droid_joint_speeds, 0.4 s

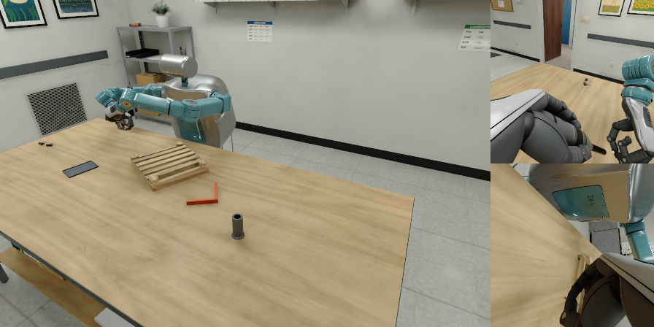R joints 97 70 -66 118 125 -70 -98, 483 -200 111, 44 33 -83, -65 76 -4, 0, tips 18 39 106, 19 52 108, 7 45 63. L joints 117 8 -77 65 121 -63 25, 561 -124 229, -55 -43 -71, -68 73 9, 25, tips 18 -26 124, 23 -66 124, 6 -68 123. Torso joints 108. Base. Camera 1487 1179 761, -75 -45 -49, -50 87 -2

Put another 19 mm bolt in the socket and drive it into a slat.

[0.00, 0.00, 0.00, 0.01, 0.00, -0.02, -0.02, 1.00, 0.000, 0.000, 0.000, 0.000, 0.000, 0.000, 0.000, 0.000, 0.000, -0.03, -0.01, -0.02, 0.08, -0.04, 0.08, 0.05, 0.89, 0.000, 0.000, 0.000, 0.000, 0.000, 0.000, 0.000, 0.000, 0.000, 0.000, 0.000, 0.000, 0.000]
